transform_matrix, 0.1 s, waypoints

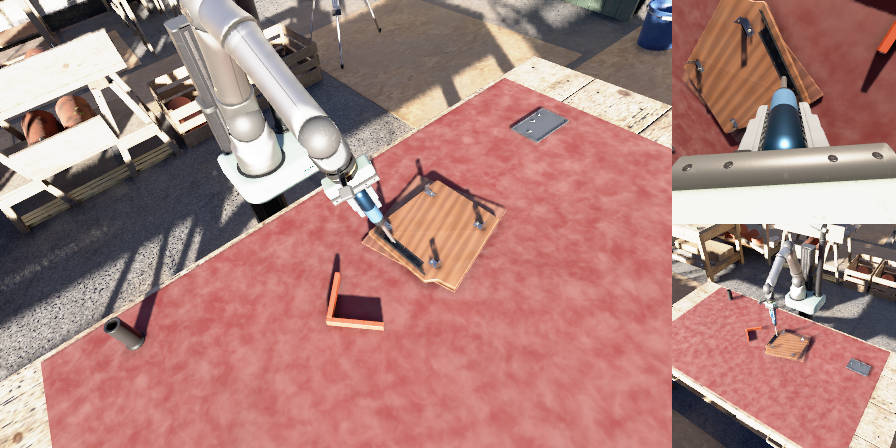R 536 70 169, 20 28 -94, -31 -89 -33, 32. Base. Camera 1001 -240 808, -57 27 -77, 58 80 -15
matrix: 0.928 -0.315 0.197 0.536 -0.361 -0.890 0.279 0.070 0.088 -0.330 -0.940 0.169; gripper: 0.032
base: 0.000 0.000 0.000

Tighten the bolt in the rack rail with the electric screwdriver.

matrix: 0.933 -0.335 0.132 0.547 -0.354 -0.919 0.175 0.086 0.063 -0.210 -0.976 0.175; gripper: 0.001
